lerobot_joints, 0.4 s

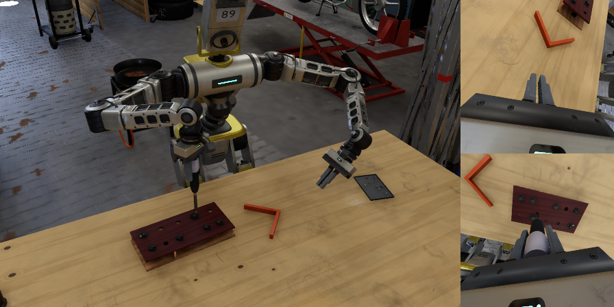R joints 94 58 -81 111 -83 100 24, 407 -248 1015, 0 1 -100, 50 -87 0, 34. L joints 72 62 -93 90 -53 56 -62, 445 214 853, 0 -69 -73, -94 -24 23, 6. Torso joints 398. Base. Camera 1428 -606 1794, -76 36 -55, 42 91 0
{"right_j1.pos": 94.4, "right_j2.pos": 58.3, "right_j3.pos": -81.2, "right_j4.pos": 111.1, "right_j5.pos": -83.1, "right_j6.pos": 100.4, "right_j7.pos": 23.7, "right_grip.pos": 31, "left_j1.pos": 72.2, "left_j2.pos": 61.8, "left_j3.pos": -93.4, "left_j4.pos": 89.9, "left_j5.pos": -52.7, "left_j6.pos": 55.9, "left_j7.pos": -62.4, "left_grip.pos": 6, "t1.pos": 397.6, "forward.pos": 0.0, "left.pos": 0.0, "turn_left.pos": 0.0}

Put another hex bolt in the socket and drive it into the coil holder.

{"right_j1.pos": 93.0, "right_j2.pos": 73.7, "right_j3.pos": -79.7, "right_j4.pos": 112.0, "right_j5.pos": -84.0, "right_j6.pos": 101.7, "right_j7.pos": 8.9, "right_grip.pos": 0, "left_j1.pos": 82.3, "left_j2.pos": 66.4, "left_j3.pos": -101.4, "left_j4.pos": 86.9, "left_j5.pos": -64.9, "left_j6.pos": 64.0, "left_j7.pos": -50.7, "left_grip.pos": 7, "t1.pos": 392.3, "forward.pos": -0.2, "left.pos": 0.0, "turn_left.pos": 0.0}
